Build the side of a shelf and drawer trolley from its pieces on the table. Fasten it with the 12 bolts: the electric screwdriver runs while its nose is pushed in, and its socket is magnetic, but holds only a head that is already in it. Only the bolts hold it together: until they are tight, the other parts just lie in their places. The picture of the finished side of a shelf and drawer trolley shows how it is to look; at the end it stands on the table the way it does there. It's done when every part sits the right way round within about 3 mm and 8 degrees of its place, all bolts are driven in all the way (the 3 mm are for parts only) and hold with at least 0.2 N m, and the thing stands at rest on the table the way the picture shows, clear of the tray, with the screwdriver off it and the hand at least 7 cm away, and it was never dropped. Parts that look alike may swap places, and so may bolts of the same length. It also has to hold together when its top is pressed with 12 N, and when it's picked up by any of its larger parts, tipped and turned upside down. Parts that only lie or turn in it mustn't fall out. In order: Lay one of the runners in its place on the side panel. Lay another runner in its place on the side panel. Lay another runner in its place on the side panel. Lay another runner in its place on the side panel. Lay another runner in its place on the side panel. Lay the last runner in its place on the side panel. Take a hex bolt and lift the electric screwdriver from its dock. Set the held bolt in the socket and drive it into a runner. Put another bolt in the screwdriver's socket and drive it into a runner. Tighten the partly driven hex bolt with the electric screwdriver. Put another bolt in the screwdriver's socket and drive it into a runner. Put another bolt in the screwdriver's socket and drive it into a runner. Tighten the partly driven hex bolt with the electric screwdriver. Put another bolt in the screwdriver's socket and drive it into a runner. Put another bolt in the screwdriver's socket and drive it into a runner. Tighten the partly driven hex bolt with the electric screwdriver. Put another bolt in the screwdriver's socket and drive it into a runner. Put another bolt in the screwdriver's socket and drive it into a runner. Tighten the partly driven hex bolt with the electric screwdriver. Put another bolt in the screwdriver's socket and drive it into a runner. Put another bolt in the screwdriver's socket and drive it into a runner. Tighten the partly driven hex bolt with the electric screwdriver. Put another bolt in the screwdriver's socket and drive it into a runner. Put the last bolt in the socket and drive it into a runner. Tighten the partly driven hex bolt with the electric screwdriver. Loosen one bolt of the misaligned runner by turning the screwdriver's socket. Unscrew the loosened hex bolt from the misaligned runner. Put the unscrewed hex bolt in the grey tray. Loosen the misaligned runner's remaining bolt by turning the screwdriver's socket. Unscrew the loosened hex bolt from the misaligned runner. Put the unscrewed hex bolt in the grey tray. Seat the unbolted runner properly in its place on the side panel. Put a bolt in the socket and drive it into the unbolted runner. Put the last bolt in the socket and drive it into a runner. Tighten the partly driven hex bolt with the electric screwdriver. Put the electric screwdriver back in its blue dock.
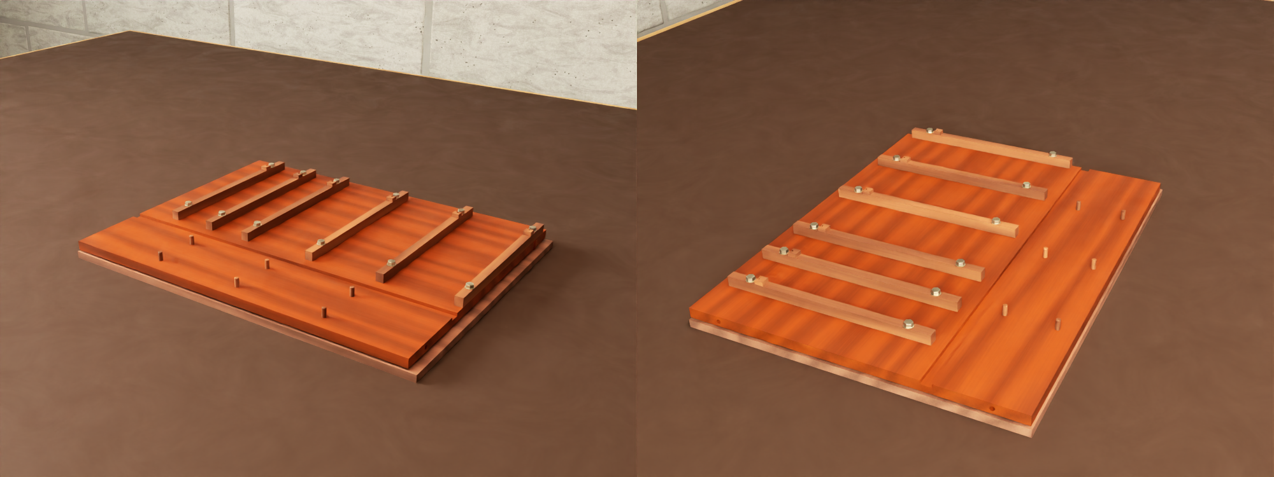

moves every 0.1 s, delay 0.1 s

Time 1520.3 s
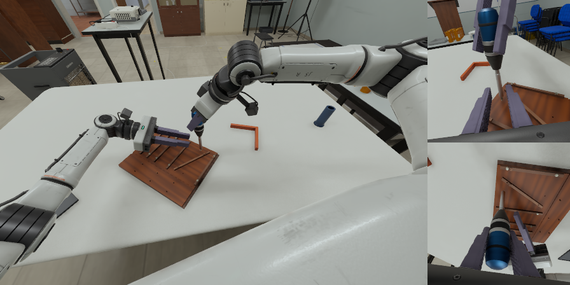C550 R483591341452583527452500412038e588533319 L473608337594533508508501400029e410581258 E480550

hold
hold
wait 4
R499501499
R499502499
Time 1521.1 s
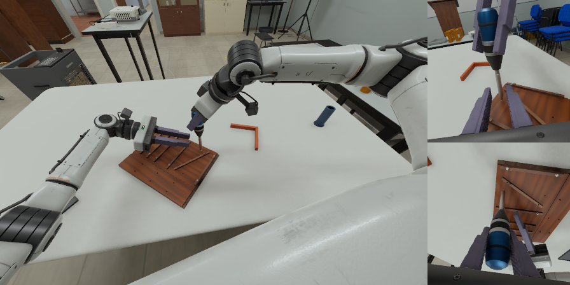C550 R483590341452583527452500412038e588533319 L473608337594533508508501400029e411582258 E480550

R500502499
R500501499
R500501500
hold
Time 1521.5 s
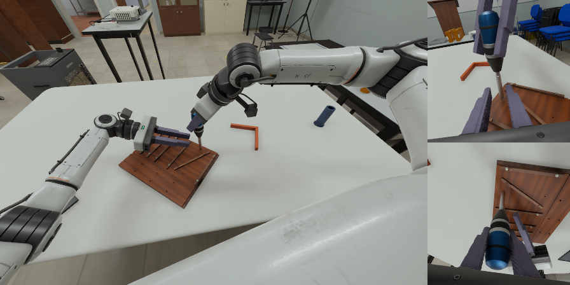C550 R482592341452583527452500412038e588533319 L473608337594533508508501400029e411582257 E480550

hold
hold
hold
hold
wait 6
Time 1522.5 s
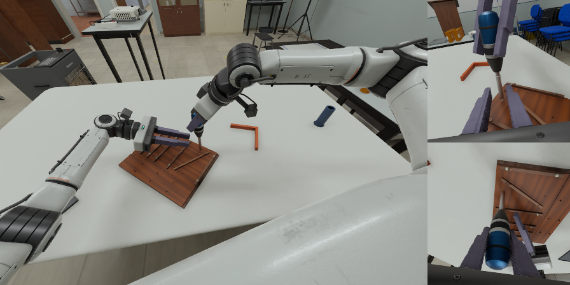C550 R482592341452583527452500412038e588533319 L473608337594533508508501400029e411582258 E480550

hold
hold
hold
hold
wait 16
